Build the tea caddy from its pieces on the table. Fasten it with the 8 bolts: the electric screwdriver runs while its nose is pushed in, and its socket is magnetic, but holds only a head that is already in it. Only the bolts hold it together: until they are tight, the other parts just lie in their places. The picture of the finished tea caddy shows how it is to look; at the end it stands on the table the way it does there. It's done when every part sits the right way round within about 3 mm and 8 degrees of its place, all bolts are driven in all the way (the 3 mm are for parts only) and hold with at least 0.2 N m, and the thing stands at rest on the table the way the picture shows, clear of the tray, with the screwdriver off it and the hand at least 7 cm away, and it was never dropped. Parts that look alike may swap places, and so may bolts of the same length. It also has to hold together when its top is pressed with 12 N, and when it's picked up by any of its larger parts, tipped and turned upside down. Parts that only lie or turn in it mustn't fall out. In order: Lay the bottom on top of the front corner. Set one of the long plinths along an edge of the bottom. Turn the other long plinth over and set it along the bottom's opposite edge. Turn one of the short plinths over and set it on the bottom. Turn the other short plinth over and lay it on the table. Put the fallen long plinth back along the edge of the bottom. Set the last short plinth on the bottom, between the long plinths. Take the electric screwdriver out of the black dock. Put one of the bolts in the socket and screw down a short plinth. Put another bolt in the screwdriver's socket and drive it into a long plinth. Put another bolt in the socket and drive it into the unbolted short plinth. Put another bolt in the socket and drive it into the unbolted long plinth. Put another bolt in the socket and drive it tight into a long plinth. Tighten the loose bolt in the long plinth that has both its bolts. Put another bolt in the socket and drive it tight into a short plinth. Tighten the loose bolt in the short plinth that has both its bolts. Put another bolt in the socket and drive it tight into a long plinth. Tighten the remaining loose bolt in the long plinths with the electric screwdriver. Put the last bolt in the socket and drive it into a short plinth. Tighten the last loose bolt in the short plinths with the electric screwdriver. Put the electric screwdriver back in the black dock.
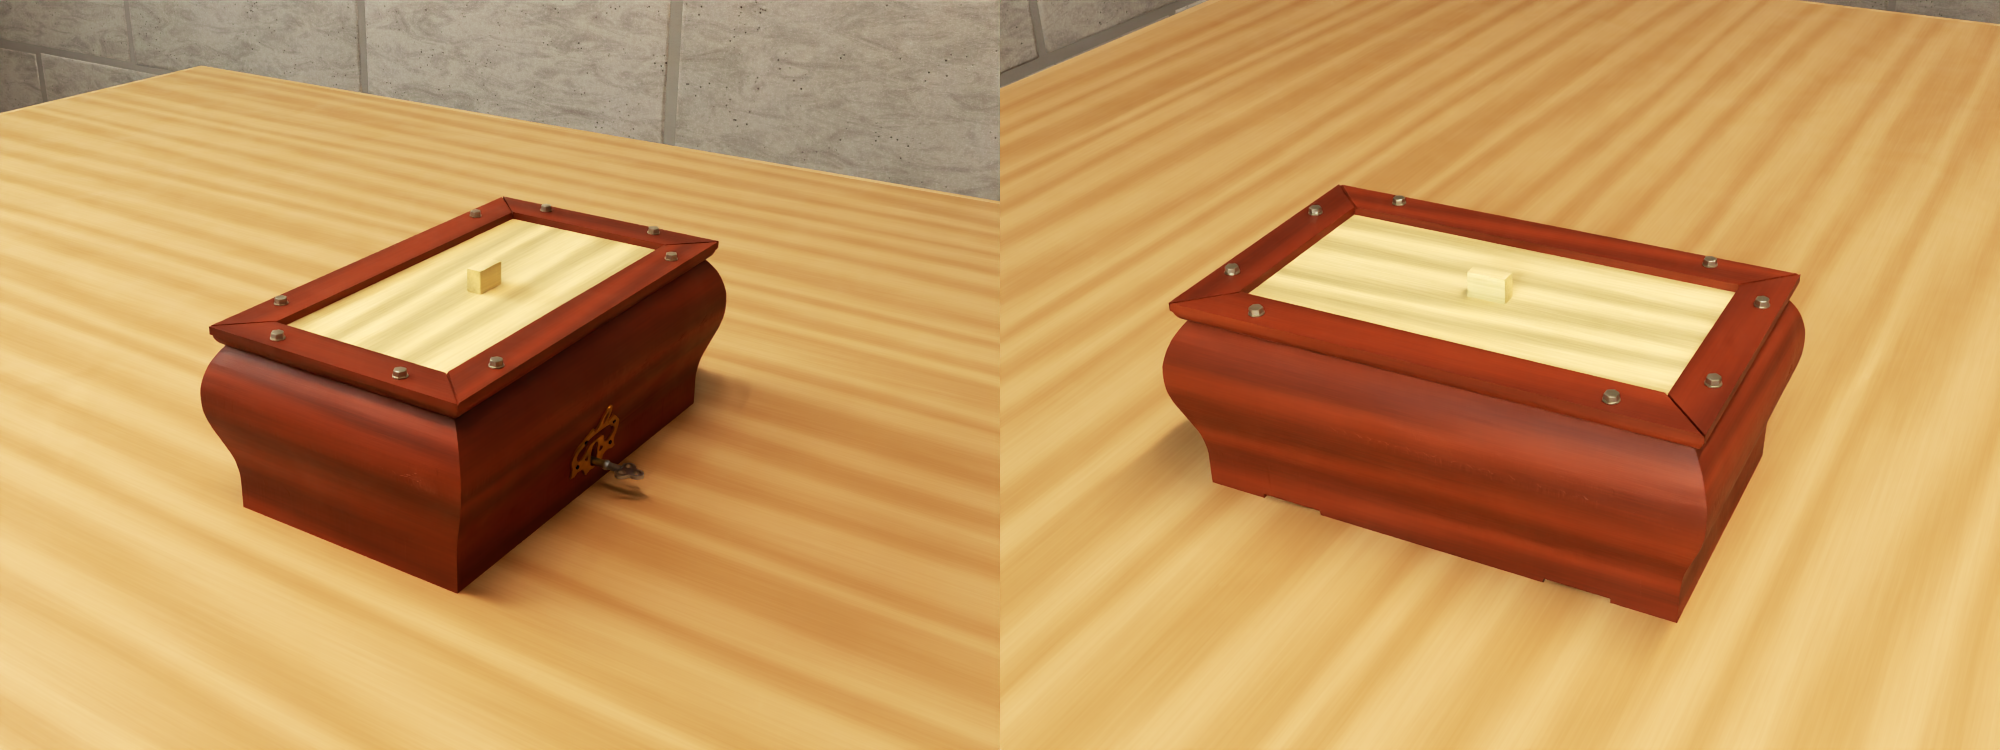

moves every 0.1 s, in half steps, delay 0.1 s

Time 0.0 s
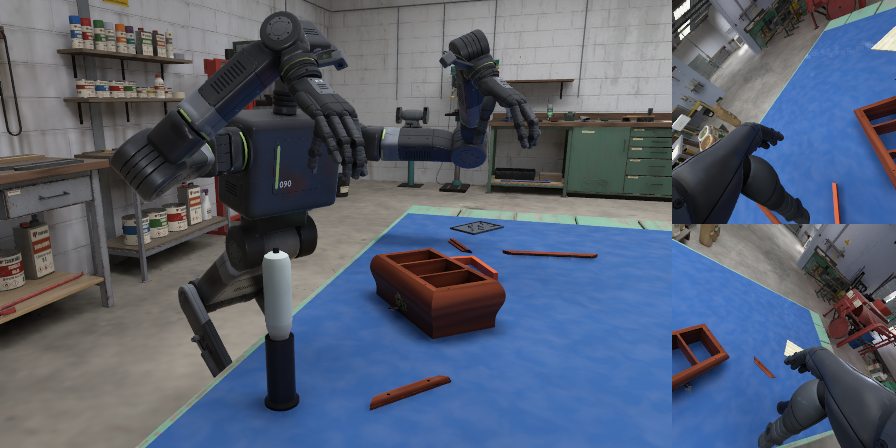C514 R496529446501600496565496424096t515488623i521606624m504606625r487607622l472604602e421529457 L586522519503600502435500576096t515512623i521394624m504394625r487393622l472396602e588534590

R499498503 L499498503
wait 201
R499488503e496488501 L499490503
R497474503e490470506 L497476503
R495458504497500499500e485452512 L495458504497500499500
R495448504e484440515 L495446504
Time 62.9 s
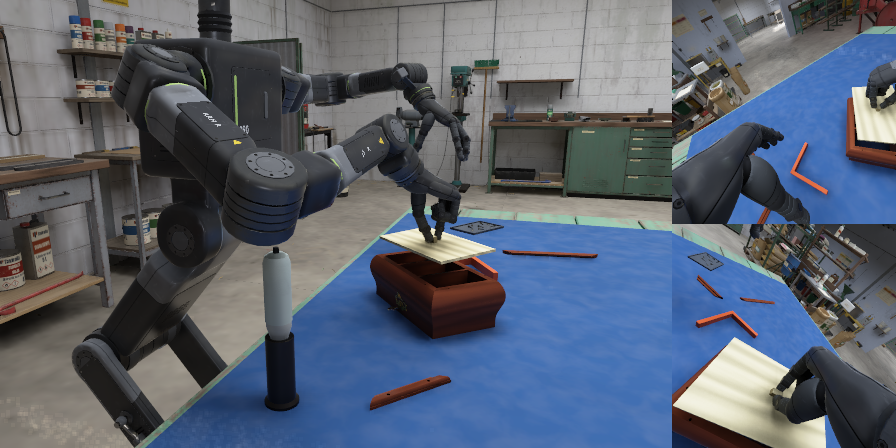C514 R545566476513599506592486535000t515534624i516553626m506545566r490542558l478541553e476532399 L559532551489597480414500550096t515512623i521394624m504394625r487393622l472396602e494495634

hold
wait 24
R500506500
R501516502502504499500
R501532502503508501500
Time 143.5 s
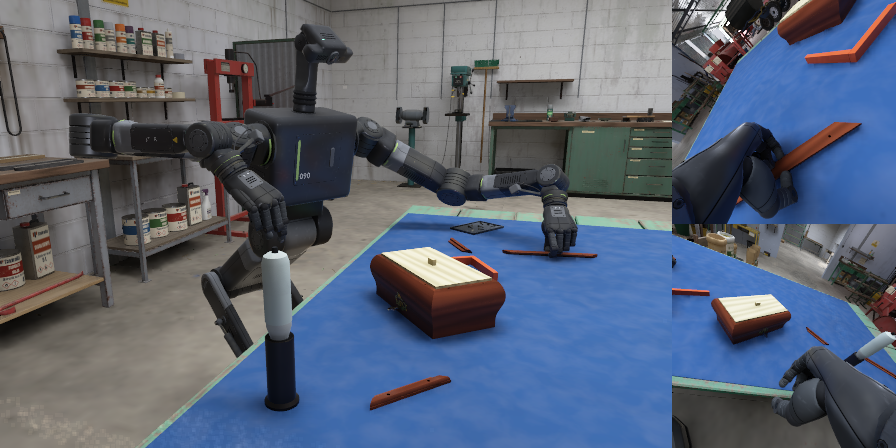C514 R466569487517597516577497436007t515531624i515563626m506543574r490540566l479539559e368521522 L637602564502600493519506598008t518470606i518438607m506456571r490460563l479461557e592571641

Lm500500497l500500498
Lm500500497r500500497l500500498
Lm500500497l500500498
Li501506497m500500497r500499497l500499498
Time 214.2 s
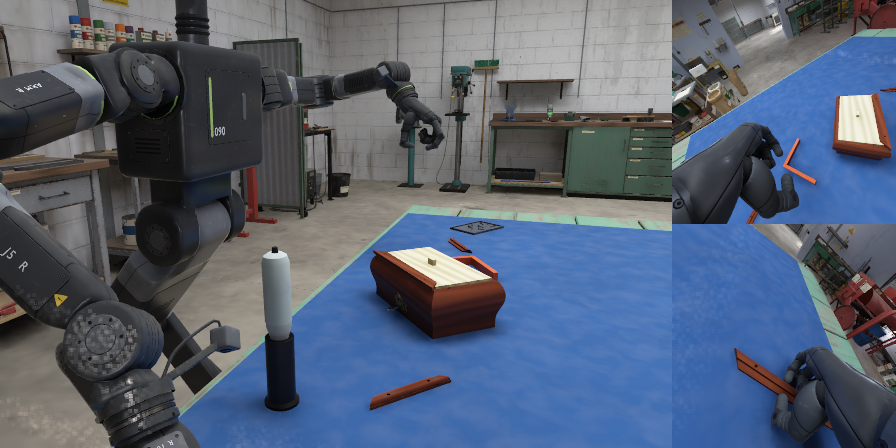C514 R467606335502600496568495427008t517531606i518563607m506545563r490543556l478542551e393514379 L549531552489597480415501552016t517475606i517431608m506456575r490460566l478460559e485497636

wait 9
Ri501493497
hold
hold
R500502500
R500498500
R500490500
R501478502
R503464501
R503458501
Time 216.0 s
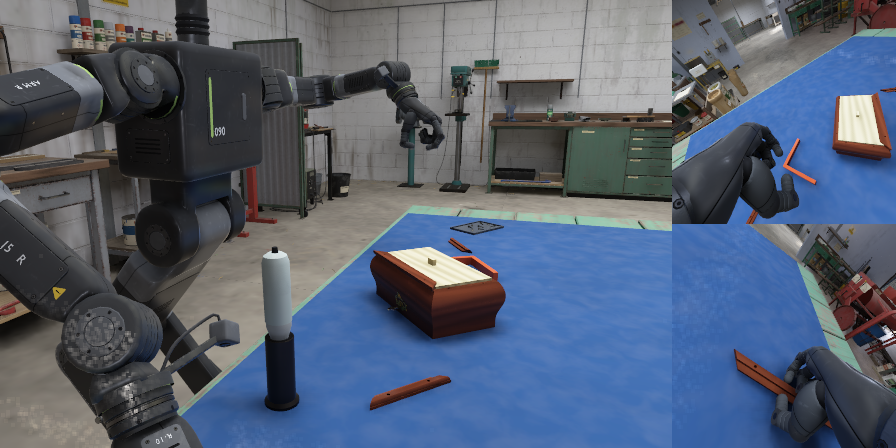C514 R467603336502600496568496427008t517531606i518563607m506545563r490543556l478542551e392511379 L549531552489597480415501552016t517475606i517431608m506456575r490460566l478460559e485497636

R502460499
R503466501
R501476502
R501490502
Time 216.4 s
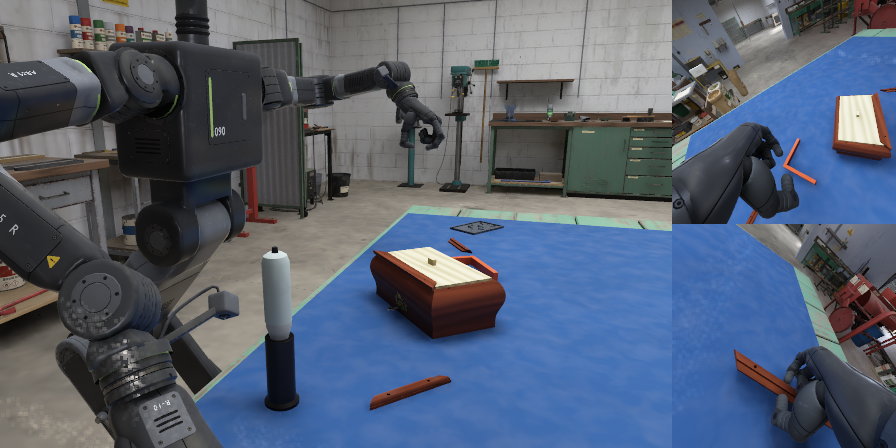C514 R467596336502600496568495427008t517531606i518563607m506545563r490543556l478542551e390506378 L549531552489597480415501552016t517475606i517431608m506456575r490460566l478460559e485497636

hold
hold
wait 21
Rt500506498
hold
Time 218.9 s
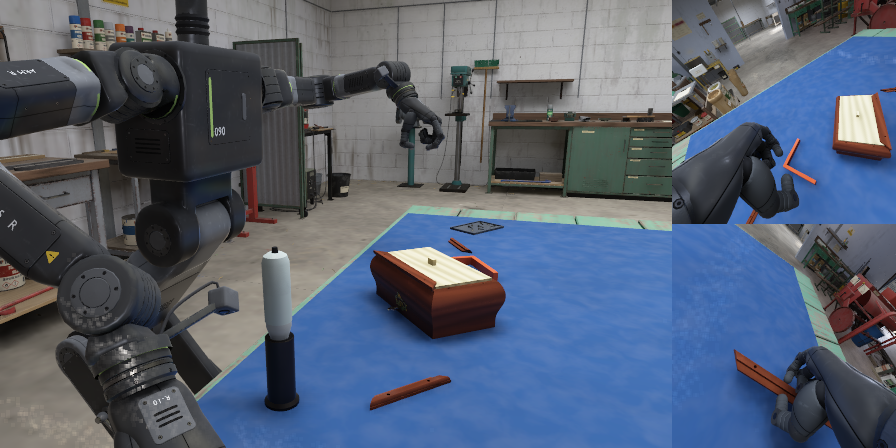C514 R467596336502600496568496427008t517531606i518563607m506545563r490543556l478542551e390506378 L549531552489597480415501552016t517475606i517431608m506456575r490460566l478460559e485497636

hold
hold
hold
hold
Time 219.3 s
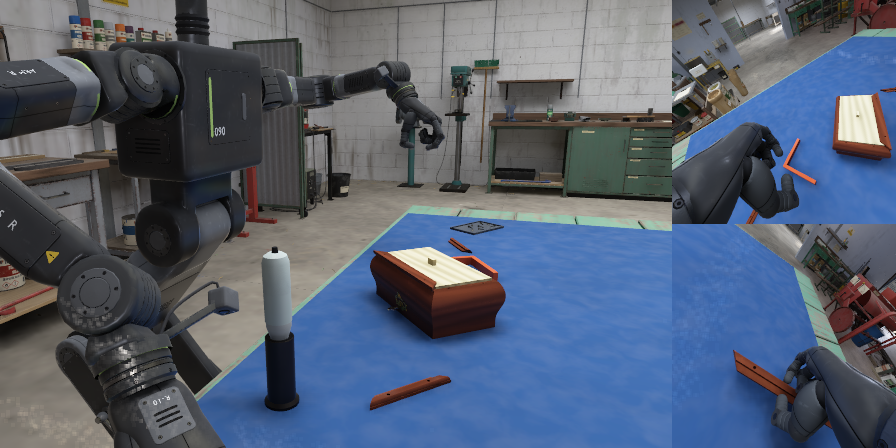C514 R467596336502600496568496427008t517530607i518562607m506545563r490543556l478542551e390506378 L549531552489597480415501552016t517475606i517431608m506456575r490460566l478460559e485497636

R502498499
Re504492499
hold
hold
